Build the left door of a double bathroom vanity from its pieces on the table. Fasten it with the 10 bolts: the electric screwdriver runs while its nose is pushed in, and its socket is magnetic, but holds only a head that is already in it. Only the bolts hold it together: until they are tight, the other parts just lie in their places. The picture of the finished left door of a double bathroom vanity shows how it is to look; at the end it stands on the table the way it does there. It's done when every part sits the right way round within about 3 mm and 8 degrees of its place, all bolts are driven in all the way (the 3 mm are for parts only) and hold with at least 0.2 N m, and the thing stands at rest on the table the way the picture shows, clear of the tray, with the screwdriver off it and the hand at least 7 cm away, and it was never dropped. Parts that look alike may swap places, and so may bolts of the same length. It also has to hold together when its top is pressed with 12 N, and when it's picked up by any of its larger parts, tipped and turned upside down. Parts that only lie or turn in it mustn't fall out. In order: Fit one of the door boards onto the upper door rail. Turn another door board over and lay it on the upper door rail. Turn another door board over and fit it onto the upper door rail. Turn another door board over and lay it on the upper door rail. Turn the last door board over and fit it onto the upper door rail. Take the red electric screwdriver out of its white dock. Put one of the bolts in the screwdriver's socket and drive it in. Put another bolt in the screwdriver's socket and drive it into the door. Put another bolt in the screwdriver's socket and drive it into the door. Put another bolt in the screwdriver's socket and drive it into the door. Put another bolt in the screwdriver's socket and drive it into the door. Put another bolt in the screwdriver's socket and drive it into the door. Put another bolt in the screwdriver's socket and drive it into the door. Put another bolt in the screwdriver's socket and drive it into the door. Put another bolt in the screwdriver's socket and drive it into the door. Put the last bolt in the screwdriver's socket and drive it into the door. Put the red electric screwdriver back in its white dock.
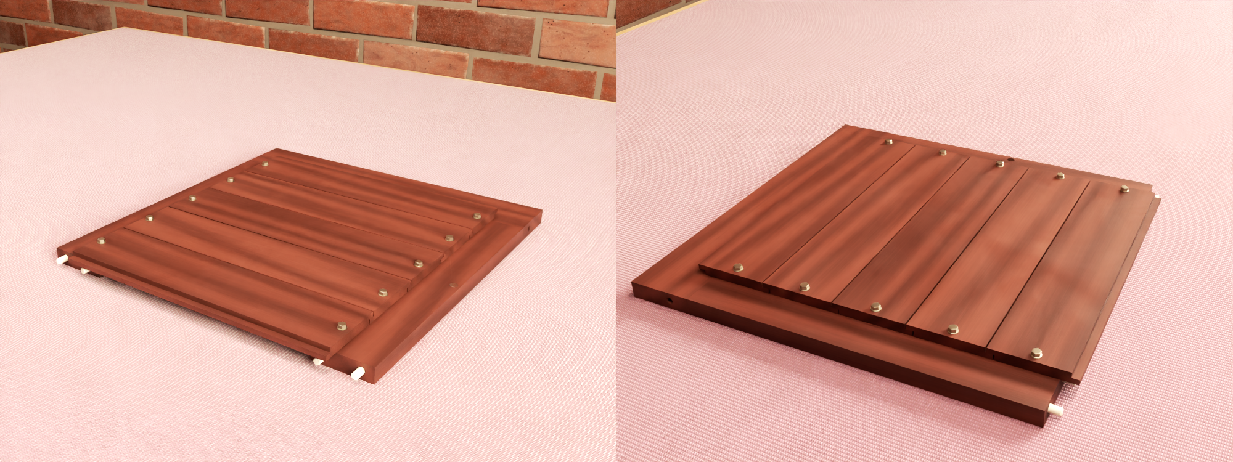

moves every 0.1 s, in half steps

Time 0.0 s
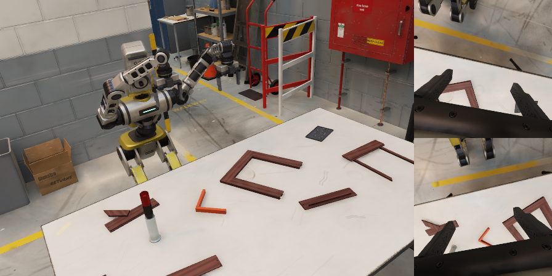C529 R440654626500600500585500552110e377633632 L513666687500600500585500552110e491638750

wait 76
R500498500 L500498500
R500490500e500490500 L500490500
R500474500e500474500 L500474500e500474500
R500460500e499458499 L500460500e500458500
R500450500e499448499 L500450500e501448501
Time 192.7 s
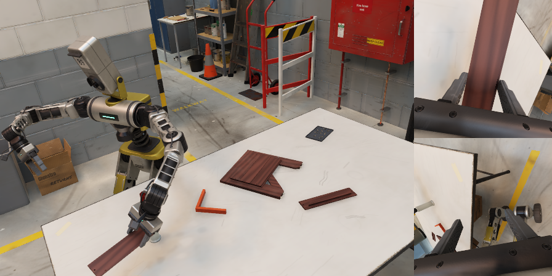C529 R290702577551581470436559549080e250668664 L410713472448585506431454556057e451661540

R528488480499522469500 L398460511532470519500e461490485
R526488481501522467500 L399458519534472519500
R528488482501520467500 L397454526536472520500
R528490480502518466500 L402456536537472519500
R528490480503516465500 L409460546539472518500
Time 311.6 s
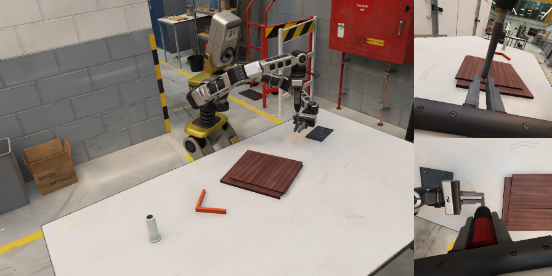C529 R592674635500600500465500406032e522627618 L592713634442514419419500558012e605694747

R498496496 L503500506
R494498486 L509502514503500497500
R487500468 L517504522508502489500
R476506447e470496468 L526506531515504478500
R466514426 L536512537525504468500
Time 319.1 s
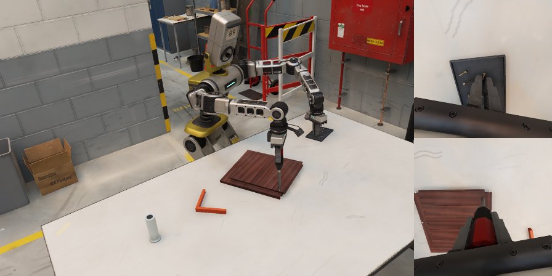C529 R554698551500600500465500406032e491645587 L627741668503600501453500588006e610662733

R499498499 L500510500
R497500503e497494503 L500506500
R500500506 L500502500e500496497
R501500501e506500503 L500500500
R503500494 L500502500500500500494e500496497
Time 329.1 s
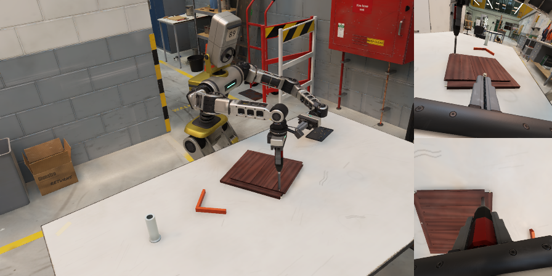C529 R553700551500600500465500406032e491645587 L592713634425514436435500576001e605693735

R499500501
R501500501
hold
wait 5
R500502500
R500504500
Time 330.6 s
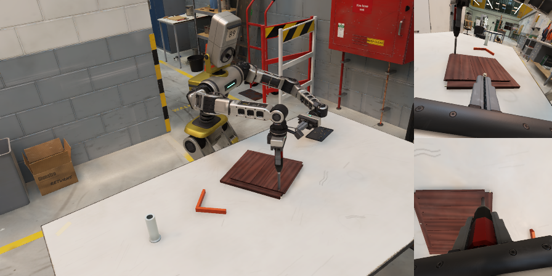C529 R553701551500600500465500406032e491645587 L592713634425513436435500576001e605693735

R500510500 L500500500
hold
hold
hold
hold
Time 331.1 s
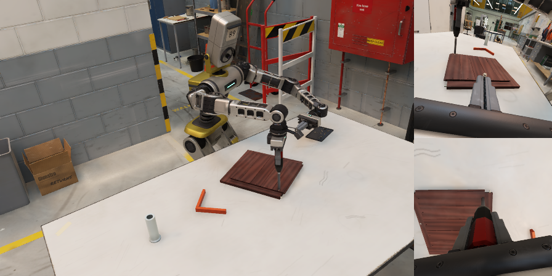C529 R553701551500600500465500406032e491645587 L592713635425513436435500576001e605693735

hold
hold
R500502500
R501498499
R501498499
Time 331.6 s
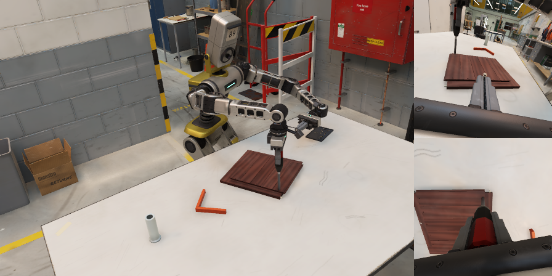C529 R553700551500600500465500406032e491645587 L592713634425513436435500576001e605693735

hold
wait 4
R500502500
R500508500
R500512500
R500512500
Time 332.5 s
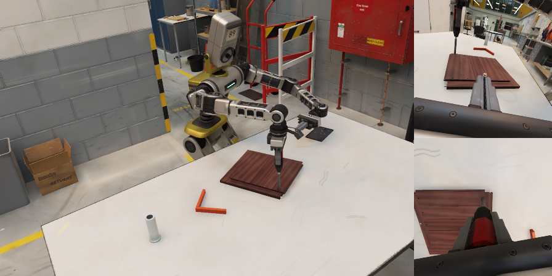C529 R553701551500600500465500406032e491645587 L592713635425513436435500576001e605692735

R500510500
hold
hold
hold
hold
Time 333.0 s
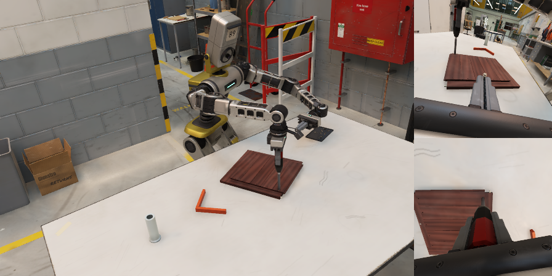C529 R553701551500600500465500406032e491645587 L592713635425513436435500576001e605693735

R501510499
hold
hold
R500508500
hold
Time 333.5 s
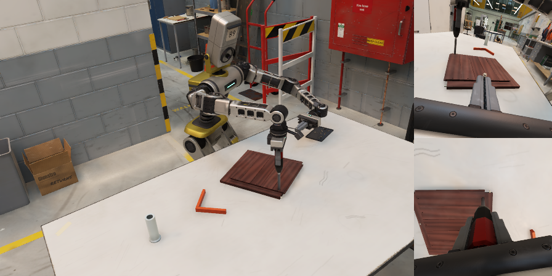C529 R553701551500600500465500406032e491646587 L592713635425513436435500576001e605693735

hold
hold
hold
R500510500
hold
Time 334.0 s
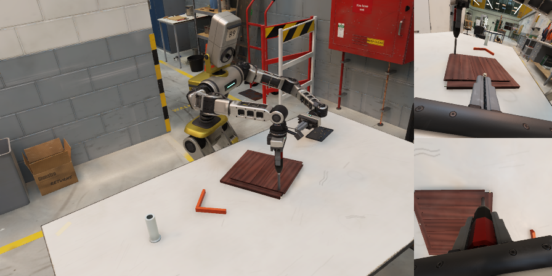C529 R553702551500600500465500406032e491646587 L592713635425513436435500576001e605693735

hold
hold
R501510499
hold
hold
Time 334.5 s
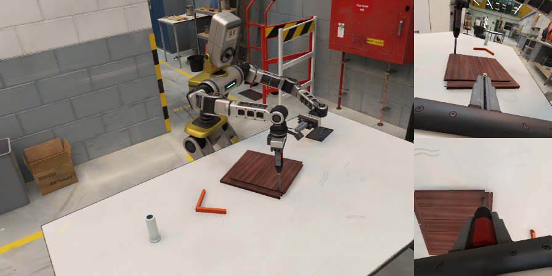C529 R553702551500600500465500406032e491646587 L592713635425513436435500576001e605693735

hold
hold
R501510499
hold
hold
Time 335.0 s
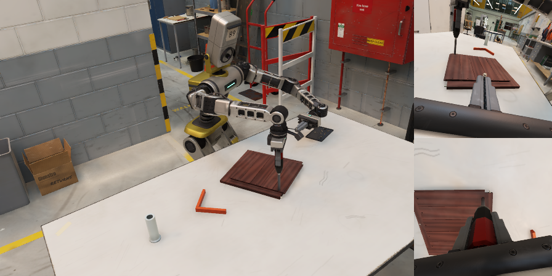C529 R553702551499600500465500406032e491646587 L592713635425513436435500576001e605693735

hold
hold
hold
R501510499
hold
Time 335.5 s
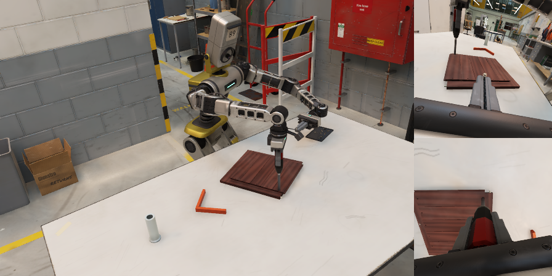C529 R553702551499600500465500406032e491646587 L592713635425513436435500576001e605693735

hold
hold
hold
hold
hold
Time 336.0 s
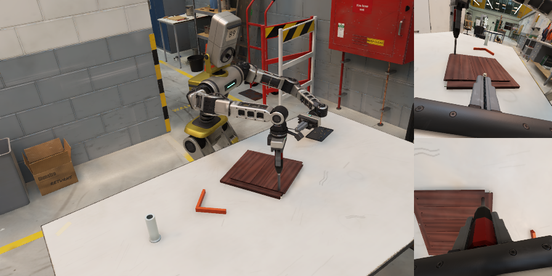C529 R553702551499600500465500406032e491646587 L592713635425513436435500576001e605693735

hold
R501506499
R501500499
R501496499
R500498500
hold
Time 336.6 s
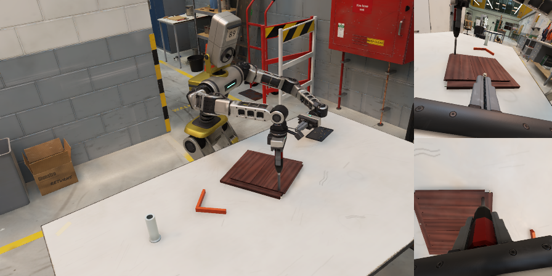C529 R553701551500600500465500406032e491646587 L592713634425513436435500576001e605693735

hold
hold
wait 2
R501500499500496500500
R500500500500490500500
R500496500
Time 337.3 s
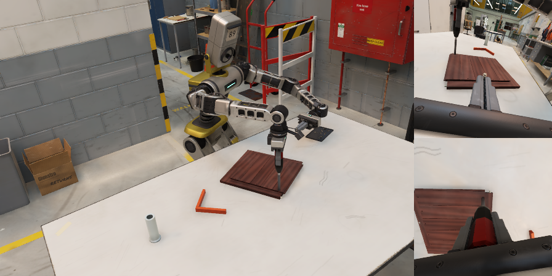C529 R553701551499600500469500405032e491646587 L592713634425513436435500576001e605692735

R500492500
R500488500
R500486500
hold
hold
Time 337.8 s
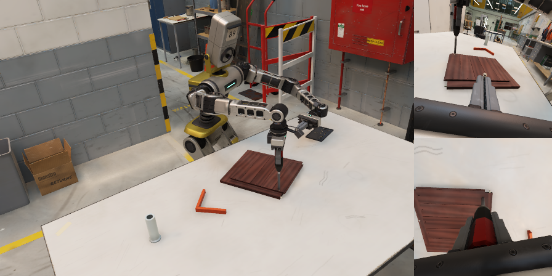C529 R553700551500600500469500405032e491645587 L592713634425514436435500576001e605692735

hold
R500498503
hold
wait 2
R500494500
R500486500
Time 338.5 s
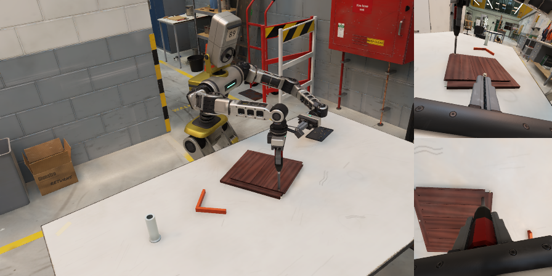C529 R553700551500600500469500405032e491645587 L592713634425514436435500576001e605692735

R503476506
R506466514
R515460531
R525456549
R530458567
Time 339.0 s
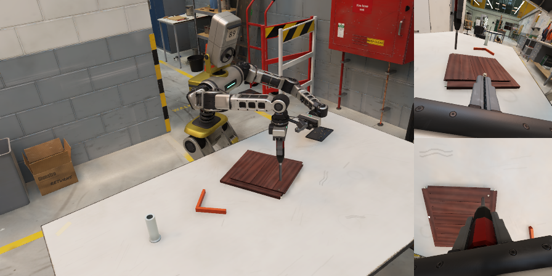C529 R557691557500600500469500405032e492641589 L592713634425514436435500576001e605693735

R536460581500502500500e509466517
R539462590
R543464591500502500500
R543466588
R540464588500502500500
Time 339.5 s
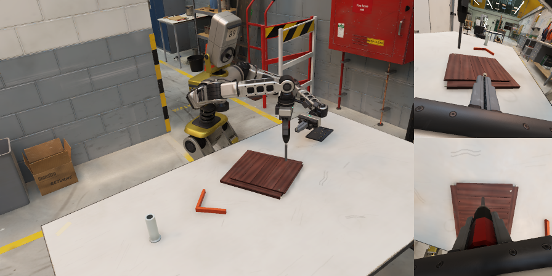C529 R568681581500600500468500405032e497633594 L592713634425513436435500576001e605692735

R542462590
R543462591501502499500
R540464591
R537466591500502500500e538474544
R536468590
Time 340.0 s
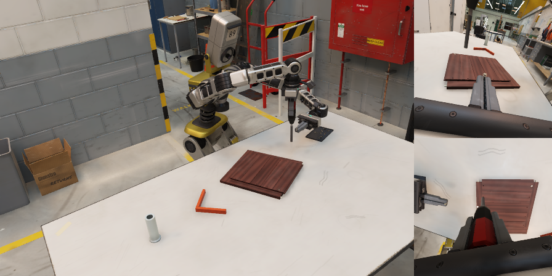C529 R579672606500600500466500406032e508627604 L592713634425514436435500576001e605692735

R539470587
R537476583
R533484578500502500500
R528494569
R524506556
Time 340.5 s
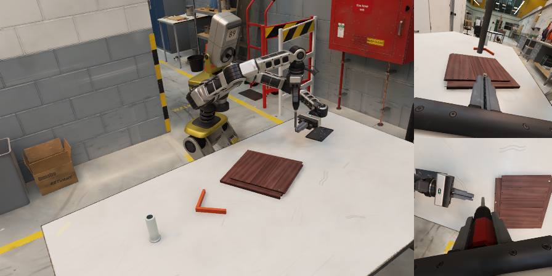C529 R589667628500600499465499406032e519624617 L592713634425513436435500576001e605692735

R518514542
R512516528
R507514515
R504508507
R501504501
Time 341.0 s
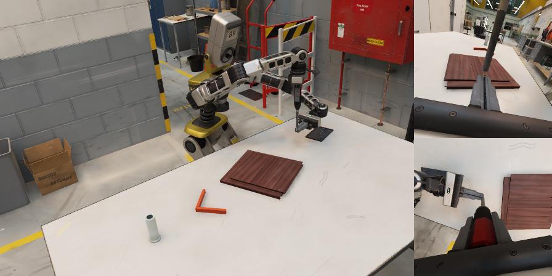C529 R592671635500600500465500406032e522626620 L592713634425513436435500576001e605692735

hold
hold
hold
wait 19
R500500500
R500504500
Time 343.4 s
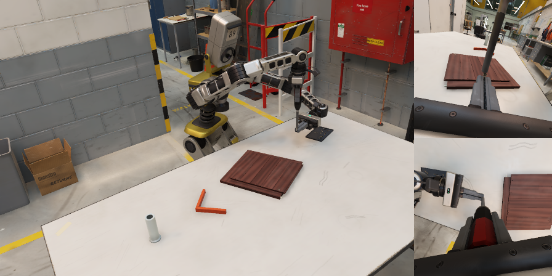C529 R592671635500600500465500406032e522626620 L592713634425513436435500576001e605692735

R500508500
R497504500
R497500503
hold
R502500504
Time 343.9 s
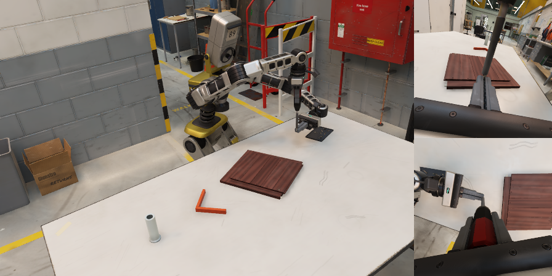C529 R592672635500600499465499406032e522626619 L592713634425514436435500576001e605692735

R503500503
L500498500
R501502499501500499500
R499504499
R499508499
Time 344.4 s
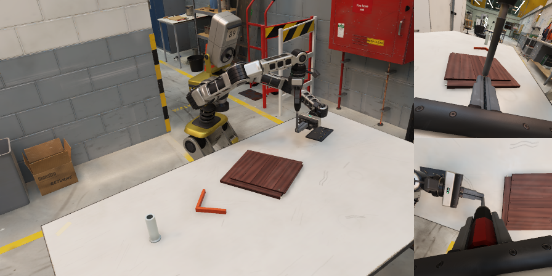C529 R592673635500600500465500406032e522626619 L592714634425514436435500576001e605692735

R500512500
R501516501
R503516503
hold
hold
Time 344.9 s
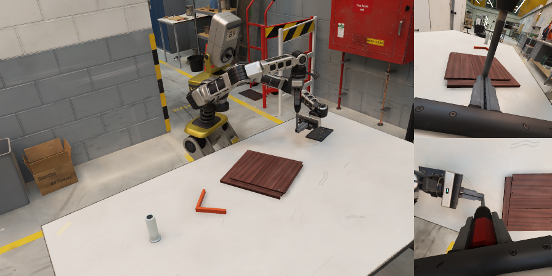C529 R592675635500600500465500406032e523627619 L592714635425515436435500576001e605692735

hold
R500502500
R499496499
R499494499
hold
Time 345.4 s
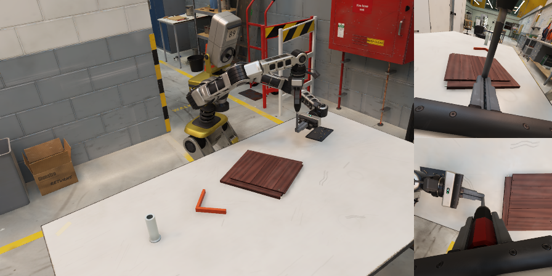C529 R592674635500600500465500406032e522627619 L592713634425514436435500576001e605692735

R500500500
hold
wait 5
L500500500500500500514
L500500500500500500510
hold
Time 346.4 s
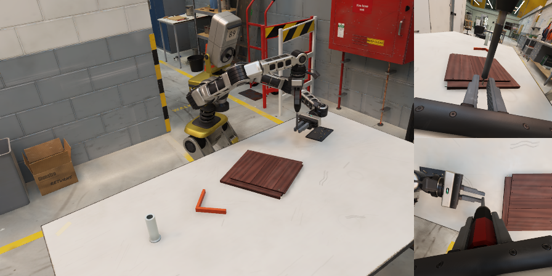C529 R592674635500600500465500406032e522627618 L592713634425514436435500576012e605692735

L503502503
R500498497 L506500506
R495502485 L514500511508498500500
R492510470e487500485 L523502516518494501500
R488520449 L527506521534492502500
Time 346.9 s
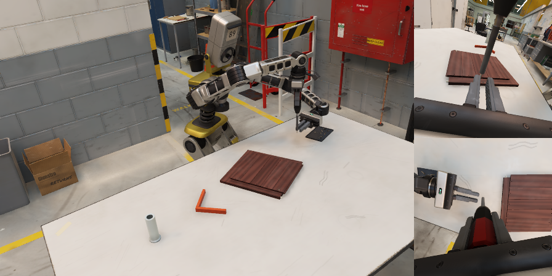C529 R591675632500600500465500406032e521627617 L595713637426518435434495575011e606690737

R486528431 L530510523548488505500e517450517
R483536417 L532514525560484504500
R480538411 L532516525562482504500
R481538416 L533518526564478503500
R484540421 L533520526564474503500
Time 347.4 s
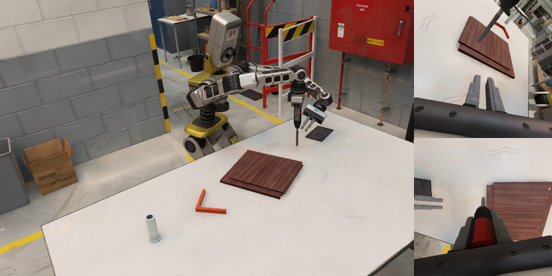C529 R586685610500600500465500406032e514632605 L603717643435549443424457550011e610676739

R489538437 L535520528561468500500
R492536453 L535520528559466499500
R495528473 L536518526558462497500
R497522489 L536518526555460495500
R498514496 L534520525552458492500
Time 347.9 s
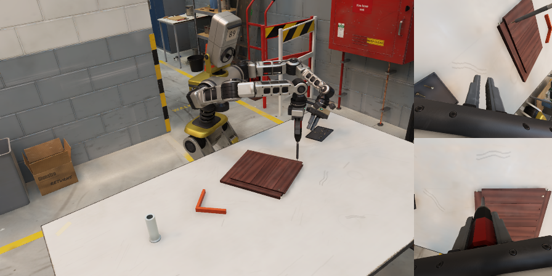C529 R584695599500600500465500406032e512638601 L613723650453578459416446494011e610663737

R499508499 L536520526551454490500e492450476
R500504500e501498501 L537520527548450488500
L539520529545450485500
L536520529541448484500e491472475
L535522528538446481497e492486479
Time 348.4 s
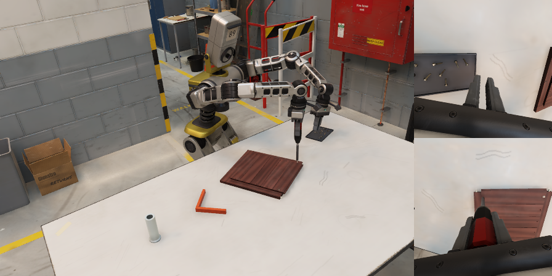C529 R584697599500600500465500406032e512638601 L624728658478596482428472437011e608652730

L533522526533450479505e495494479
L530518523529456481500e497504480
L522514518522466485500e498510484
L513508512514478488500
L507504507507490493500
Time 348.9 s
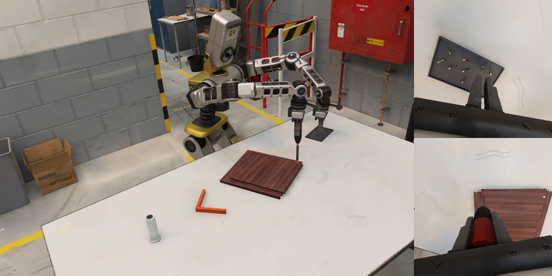C529 R584697598500600500465500406032e512637600 L631733664497600501454500411006e607652726

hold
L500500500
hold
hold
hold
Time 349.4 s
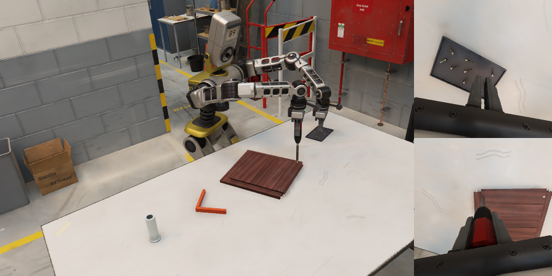C529 R584697598500600500465500406032e512637600 L631733664499600502454501411006e607652725

hold
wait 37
R500500500 L500500500500496500500
R501504499 L501500501500490500500
R500506497 L503500503500480500500
R496504502 L506498506500468500500
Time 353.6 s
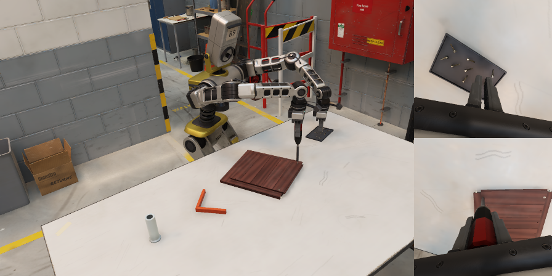C529 R584698598500600500465500406032e512638600 L632733664498600502465501406006e607652726

R497500503 L509498505500456500500
R503500503 L509498505500446500500e503510508
R504500498 L509500505500440500500
R499500499 L510500507500438500500
L511498505499438499500
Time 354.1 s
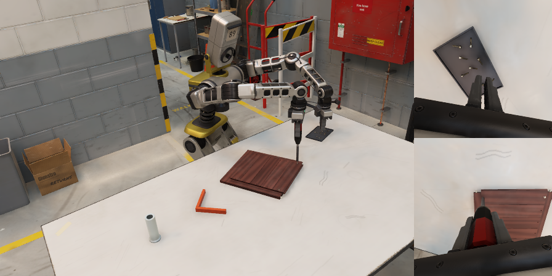C529 R584698598500600500465500406032e512639600 L634732666498600500518501402006e607653727

R500500503 L511500505499438499500
L511502505500440500500
R503500500 L511502505499440501500e503510508
R500500497 L511500505499442501500
R497498500 L510502507500450500500e503508508
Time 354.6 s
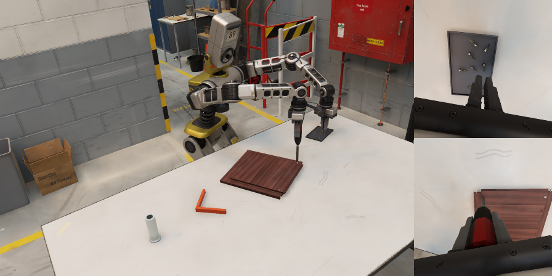C529 R584698599500600500465500406032e513639601 L637733667498600498568500426006e608653729

L507500504500464500500
R503498500 L503502503500476500500
L501500501500486500500
R499498499
R496498499
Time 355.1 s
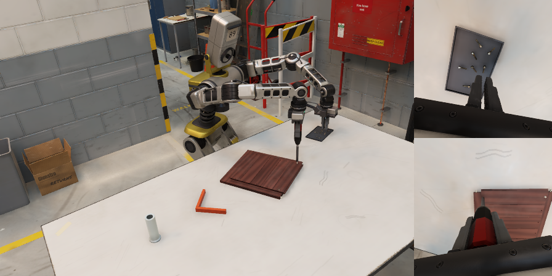C529 R584698598500600500465500406032e512639600 L638733668499600498579500438006e608654729

R499500499 L500500500
hold
hold
hold
hold
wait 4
